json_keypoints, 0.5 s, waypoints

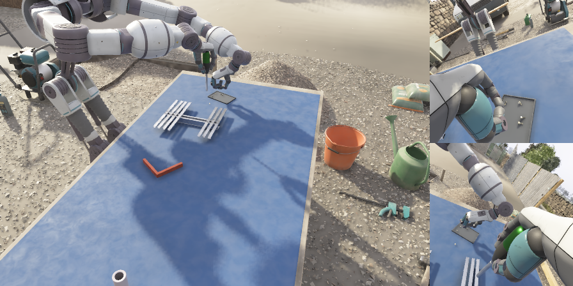R 744 -21 327, 8 18 -98, 32 93 19, 21, tips 21 36 153, 33 77 155, 8 77 154. L 722 291 57, -3 9 -100, 94 34 0, 0, tips 24 -50 133, 28 -66 135, 9 -54 84. Base. Camera 1231 -1426 968, -24 77 -59, 95 31 2
{"right": {"points": [734.3, -42.5, 444.9, 737.5, -40.4, 323.2, 750.8, -2.4, 331.1], "thumb": [21.5, 35.6, 152.8], "index": [33.4, 77.5, 154.5], "middle": [8.5, 76.5, 154.1]}, "left": {"points": [725.9, 280.6, 176.6, 731.2, 294.6, 57.1, 712.4, 287.8, 57.2], "thumb": [24.1, -49.9, 132.7], "index": [27.7, -65.6, 134.9], "middle": [8.8, -54.3, 84.1]}, "base": [0.0, 0.0, 0.000]}

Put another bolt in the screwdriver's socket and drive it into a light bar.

{"right": {"points": [733.4, -43.0, 446.0, 739.0, -34.3, 325.7, 747.7, -9.6, 330.9], "thumb": [25.5, 65.6, 141.9], "index": [30.2, 58.1, 147.5], "middle": [8.7, 67.4, 151.1]}, "left": {"points": [735.9, 258.8, 186.8, 731.4, 288.1, 70.1, 719.5, 271.5, 68.2], "thumb": [24.8, -52.3, 131.5], "index": [28.7, -63.6, 133.6], "middle": [8.8, -54.4, 84.6]}, "base": [0.1, -0.3, 0.000]}
